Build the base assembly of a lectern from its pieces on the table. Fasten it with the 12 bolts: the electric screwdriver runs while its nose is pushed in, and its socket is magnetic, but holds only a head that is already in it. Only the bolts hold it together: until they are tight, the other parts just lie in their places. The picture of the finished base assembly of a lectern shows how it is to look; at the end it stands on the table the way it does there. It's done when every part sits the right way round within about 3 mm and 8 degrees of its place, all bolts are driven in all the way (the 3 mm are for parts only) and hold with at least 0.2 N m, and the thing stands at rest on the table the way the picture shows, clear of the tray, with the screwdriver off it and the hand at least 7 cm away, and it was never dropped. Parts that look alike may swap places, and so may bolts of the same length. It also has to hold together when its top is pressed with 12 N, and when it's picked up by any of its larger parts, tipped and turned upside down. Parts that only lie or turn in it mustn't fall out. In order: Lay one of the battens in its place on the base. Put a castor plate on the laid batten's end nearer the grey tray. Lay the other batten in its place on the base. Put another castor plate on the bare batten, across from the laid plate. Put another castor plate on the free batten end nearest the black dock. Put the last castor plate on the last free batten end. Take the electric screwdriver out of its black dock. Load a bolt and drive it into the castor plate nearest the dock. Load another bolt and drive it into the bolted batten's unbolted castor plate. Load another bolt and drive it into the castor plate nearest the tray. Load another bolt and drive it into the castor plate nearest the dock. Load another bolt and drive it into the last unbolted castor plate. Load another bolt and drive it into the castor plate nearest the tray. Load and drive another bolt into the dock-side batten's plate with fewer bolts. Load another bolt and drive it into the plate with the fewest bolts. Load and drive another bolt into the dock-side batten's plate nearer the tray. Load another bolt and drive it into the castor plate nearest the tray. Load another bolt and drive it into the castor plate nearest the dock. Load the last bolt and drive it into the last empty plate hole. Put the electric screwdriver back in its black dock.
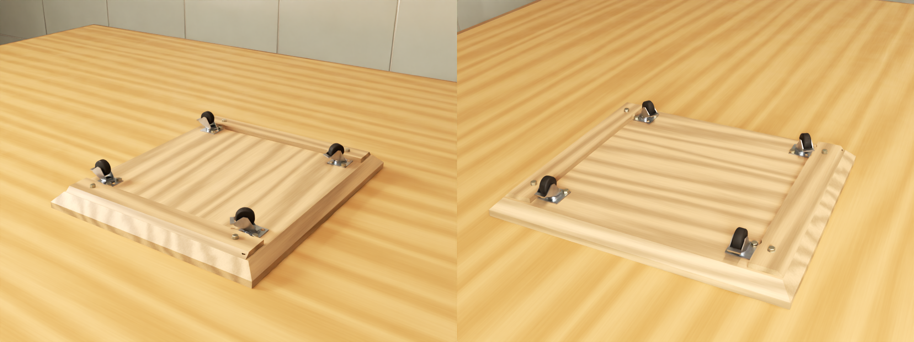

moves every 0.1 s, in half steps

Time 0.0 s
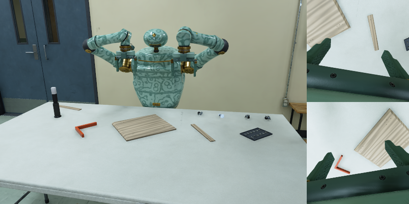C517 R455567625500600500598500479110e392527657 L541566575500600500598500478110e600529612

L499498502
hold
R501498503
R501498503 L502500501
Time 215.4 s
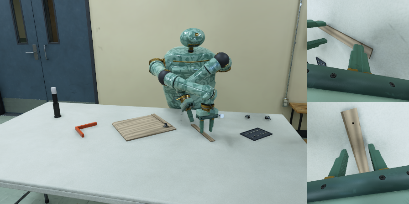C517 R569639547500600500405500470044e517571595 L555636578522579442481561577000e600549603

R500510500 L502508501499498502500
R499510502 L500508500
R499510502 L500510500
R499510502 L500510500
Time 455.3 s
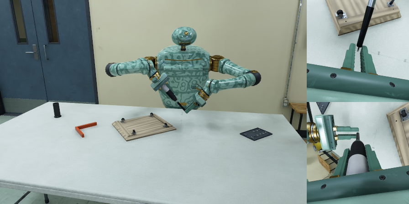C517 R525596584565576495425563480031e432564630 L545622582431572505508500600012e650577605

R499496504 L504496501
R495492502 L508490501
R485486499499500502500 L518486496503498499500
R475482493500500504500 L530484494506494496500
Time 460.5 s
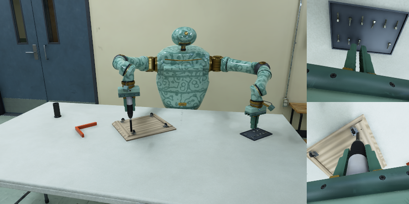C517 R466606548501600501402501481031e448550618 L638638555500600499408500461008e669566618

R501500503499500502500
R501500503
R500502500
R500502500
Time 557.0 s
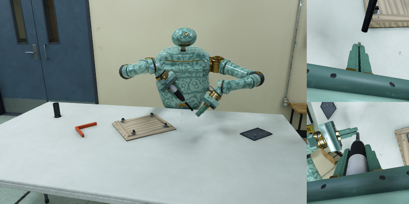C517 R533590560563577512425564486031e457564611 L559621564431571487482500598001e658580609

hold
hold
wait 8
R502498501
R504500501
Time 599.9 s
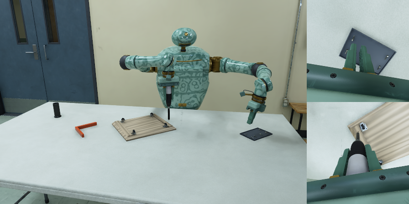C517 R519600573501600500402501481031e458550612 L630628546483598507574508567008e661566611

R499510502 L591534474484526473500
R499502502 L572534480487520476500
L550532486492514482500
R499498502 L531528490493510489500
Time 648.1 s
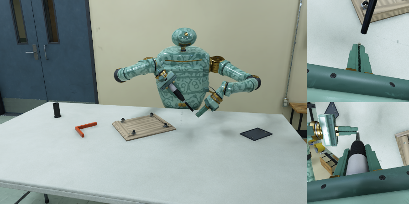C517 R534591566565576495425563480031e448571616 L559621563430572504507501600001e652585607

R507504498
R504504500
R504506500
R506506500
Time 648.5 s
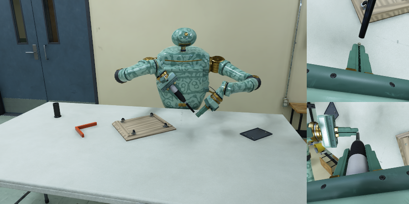C517 R535593566565576495425563480031e449571616 L559621563430572504507501600001e652585607

R508506501
R508506501
R506506502 L501496503
R504504501
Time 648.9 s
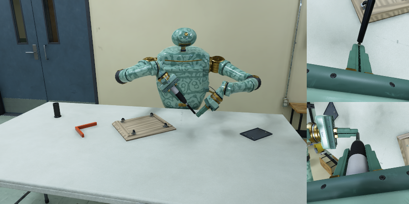C517 R537595566565576495425563480031e449572615 L559621563430572504507501600001e652585607

R503502503
R503500503
R504500501
hold
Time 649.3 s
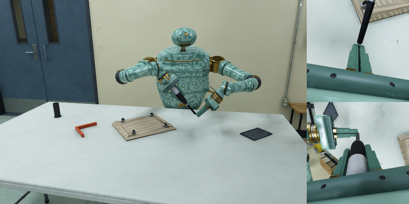C517 R537595566565576495425563480031e450573615 L559621563431572504507501600001e653585607

R499496502
L499496502
hold
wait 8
R502496501
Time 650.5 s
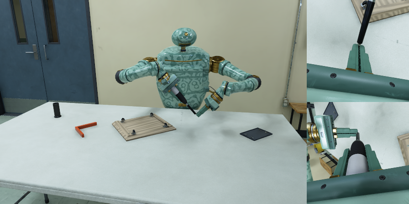C517 R537595566565576495425563480031e450573615 L559621563430572504507501600001e653585607

R504496500
hold
hold
R501498503
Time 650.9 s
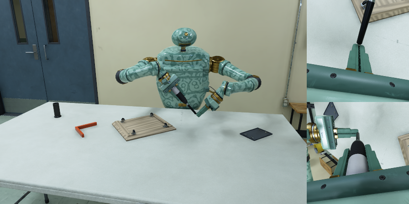C517 R538595565565576495425563480031e450573615 L559621563431572504507501600001e653585607

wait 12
R502500501
R504502501
R506504502
R508506501
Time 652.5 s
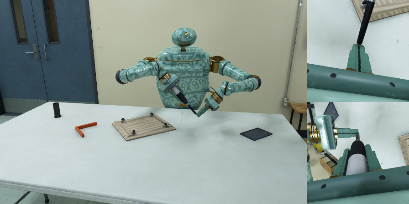C517 R538595565565576495425563480031e450573615 L560621563431572504507501600001e653585607

R508508501
R508508501
R508508501
R508506501
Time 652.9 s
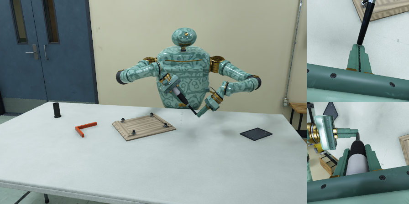C517 R539596565565576495425563480031e451573614 L560621563431572504507501600001e653585607

hold
hold
hold
hold
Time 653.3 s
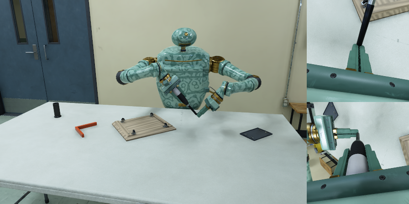C517 R539596565565576495425563480031e451573614 L560622563431572504507501600001e653585607

hold
hold
hold
hold
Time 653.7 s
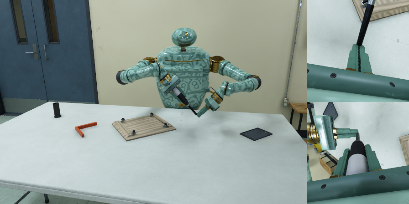C517 R539596565565576495425563480031e451573614 L560622563431572505507500600001e653585607

hold
hold
hold
hold
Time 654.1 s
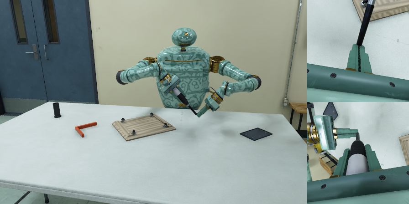C517 R539596565565576495425563480031e451573614 L560622563431572505507500600001e653585607

R504500501 L495494502499500502515
R501498503 L495494502499500502511
R501494503 L497496503
hold
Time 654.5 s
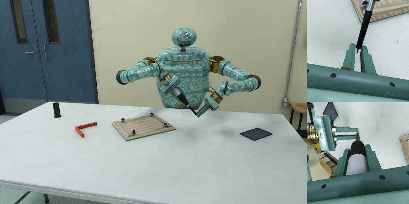C517 R539597565565576495425563480031e451574614 L559621563431572504507501600012e652585607

R497494501
hold
hold
hold
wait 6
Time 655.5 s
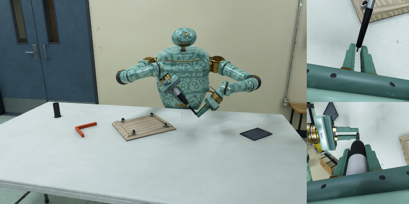C517 R539596565565576495425563480031e451573614 L559621563431572504507501600012e653585607

hold
hold
hold
hold
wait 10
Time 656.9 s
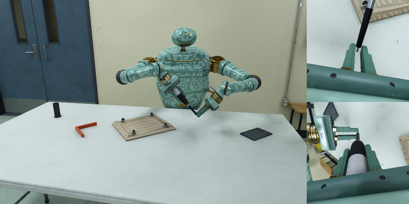C517 R539596565565576495425563480031e451573614 L559621563431572504507501600012e653585607

hold
hold
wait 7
R497494501 L504494501
R492490504 L508490501
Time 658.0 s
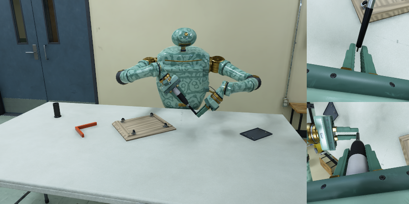C517 R539596565565576495425563480031e451573614 L560621563431572504507501600012e653585607

R484484509499500502500 L520484499503496499500
R476480519500500506500 L530482494508490496500
R465480536501500513500 L544484491514480492500
R453482551503500520500 L554488488520470486500
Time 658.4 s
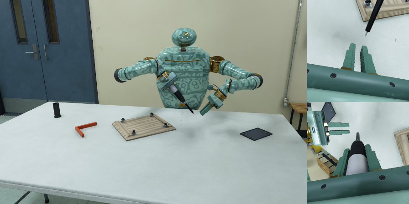C517 R533593569561579495421559480031e447570617 L566618562432573503499495600012e656582609

R443484566503498527500 L563498485528458483500
R436490581503498531500 L567508480534446478503
R434496591504500536500 L573518476537438475500
R432498596505500538500 L576520475537432475500
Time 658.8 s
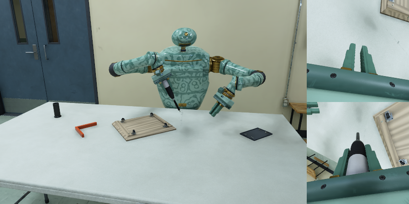C517 R520591585542591496410540481031e438561624 L580619558443582498460475588012e661578611

R432502598506500541500 L576520475536428477500
R432502598507500539500 L575520477534426476503
R437508590505500534500 L574516478530426477495
R445516580503500531500 L572516480527424478500
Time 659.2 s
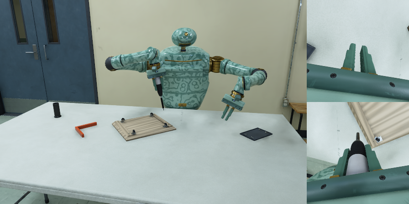C517 R506593605515599498403515482031e432554632 L597624553460591494418466546010e663575613

R459520564504498525500 L570516479525424479500
R470522546504500518500 L572518480523422479500
R481524527502500511500 L569522481518424479500
R491524512 L565524481515426482500
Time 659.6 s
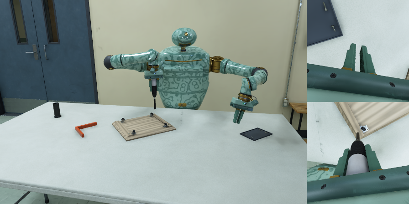C517 R499598615501600499402501482031e429553635 L612628548477597492404476488010e664574613

R498518506 L555528484512436485500
R501512503502500501500 L545528489509448488500
L531526492505464491500
R502500501 L521524495503478492500
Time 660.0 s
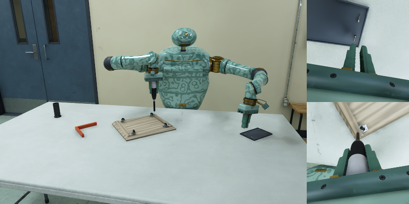C517 R498601615500600501402501481031e429554634 L622634546488599493415486450010e663575613

L511520498501490496500
L504512501501496498500
L499506502
hold
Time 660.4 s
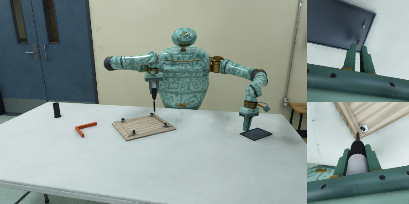C517 R499601615501600500402501481031e429555634 L623637545491599493417488445010e662576612

hold
hold
hold
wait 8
R499498502
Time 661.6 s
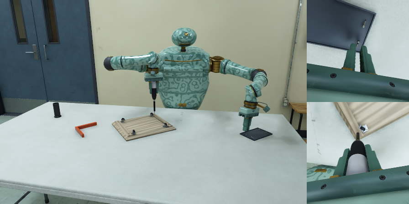C517 R499601615501600500402501481031e429555634 L623637545491599493417488445010e662576612

R497502501
R497506501
R499508502
R499506502
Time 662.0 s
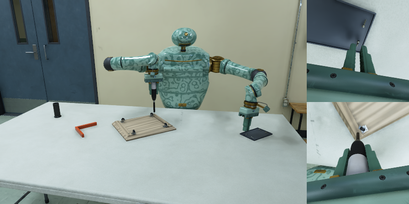C517 R498603615501600500402501481031e429555635 L623637545491599493417488445010e662576612

R499506502
R499504502
R502502501
R502500501
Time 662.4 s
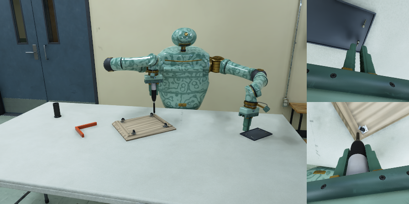C517 R498604615501600500402501481031e429556635 L623637545491599493417488445010e662576612

hold
R499500502
R499502502
hold
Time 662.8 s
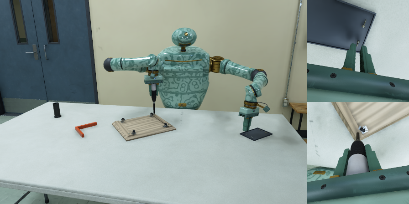C517 R498605615501600500402501481031e429557635 L623637545491599493417488445010e662576612

R501502503
R501502503
R501502503
R499502502
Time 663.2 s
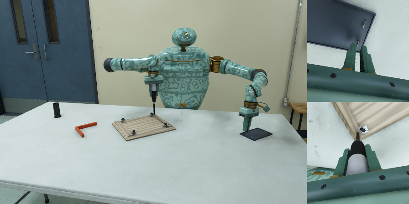C517 R498606615500600500402501481031e429557634 L623637545491599493417488445010e662576612

R499502502
R500502500
R500504500
R499498502
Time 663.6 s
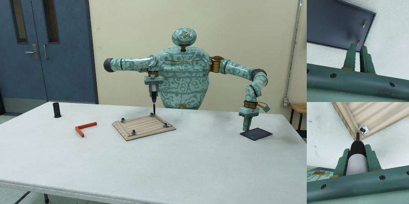C517 R498606615501600500402501481031e429557634 L623637546491599493417488445010e662576612

R499496502
hold
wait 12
R499502502
R499506502
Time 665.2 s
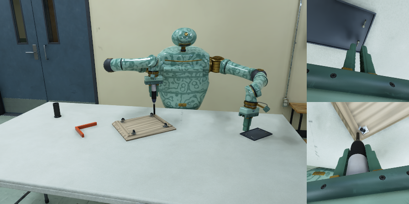C517 R498606615501600500402501481031e429557635 L623637545491599493417488445010e662576612

R499508502
R500508500
hold
hold
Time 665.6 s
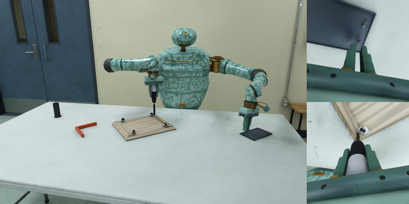C517 R498607615501600500402501481031e429558634 L623637546491599493417488445010e662576612

hold
hold
hold
hold
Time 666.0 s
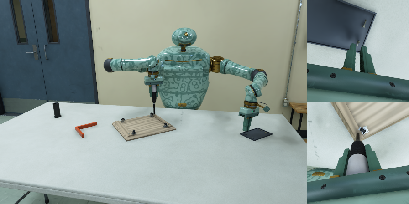C517 R498607615501600500402501481031e429558634 L623637546491599493417488445010e662576612

Re500512500
R499506502
L501502498
L501508496500502500500
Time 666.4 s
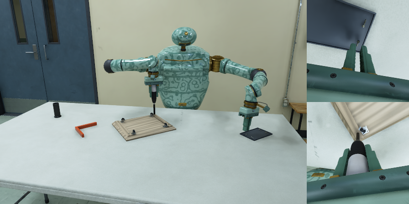C517 R498607615501600500402501481031e429559635 L623637545491599493417488445010e662576612

R500506500 L501510496
L500510500
R499506502 L500510500
L500510500
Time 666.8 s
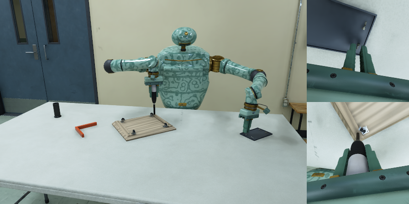C517 R498607615501600500402501481031e429559634 L623640545491599493417488446010e661577612

R499506502 L500508500
L500508500
R499508502 L500508500
L500506500
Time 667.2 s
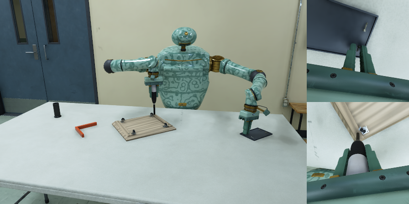C517 R498608615501600500402501481031e429559634 L623642545491599493417488446010e661578612

L500504500
hold
L498502499
L498504499
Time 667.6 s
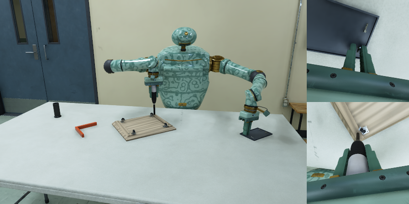C517 R498608615501600500402501481031e429559634 L623643545491599493417488446010e661579612

R500508500 L500500500
hold
hold
hold
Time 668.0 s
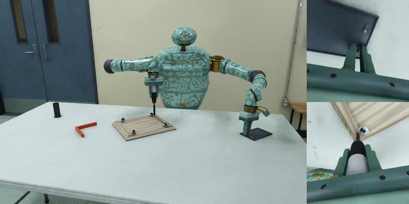C517 R498608615500600500402501481031e429559634 L623643545490599493417488446010e661579612

hold
hold
hold
R499506502
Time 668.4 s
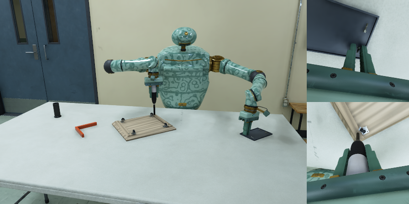C517 R498608615500600500402501481031e429559634 L623643545490599493417488446010e661579612

hold
hold
R500508500
hold
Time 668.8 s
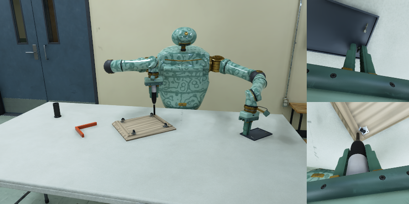C517 R498608615501600500402501481031e429560634 L623643545490599493417488446010e661579612

hold
hold
hold
hold
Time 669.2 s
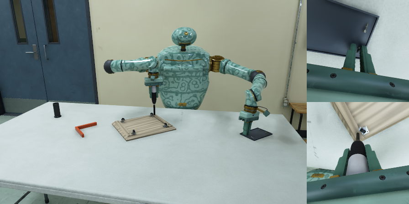C517 R498608615500600500402500481031e429560634 L623643545490599493417488446010e661579612

R499508502 L499500502500500500496
hold
L499500502
hold
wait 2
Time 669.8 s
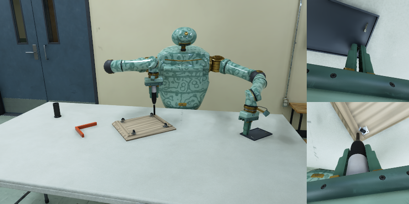C517 R498608615500600500402500481031e429560634 L623643545490599493417488446006e661579612

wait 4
L502498501501500498500
L506496502505500491500
L508496503507500488500
L508500503507500486500
